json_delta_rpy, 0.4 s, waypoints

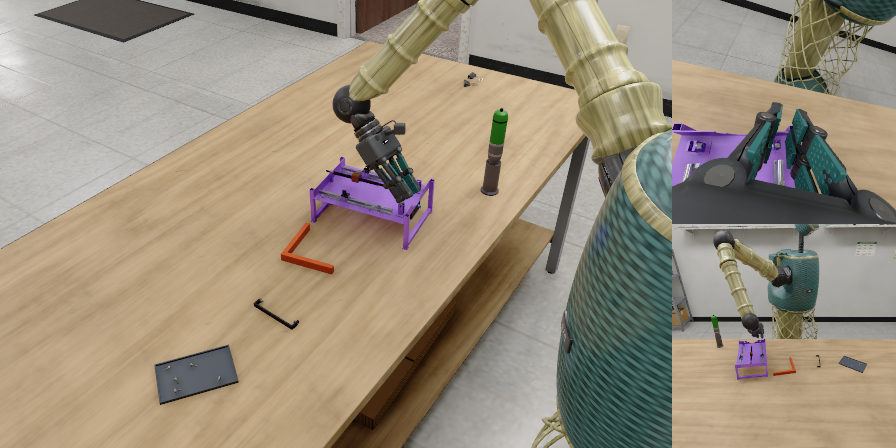R 458 -527 147, -58 38 -72, 55 84 0, 17. Base. Camera 414 646 946, 14 -78 -61, -99 -15 -3

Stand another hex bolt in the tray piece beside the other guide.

{"arm": {"position": {"x": 8.2, "y": 6.8, "z": 31.3}, "rotation": {"roll": -3.3, "pitch": -0.2, "yaw": -3.3}}}
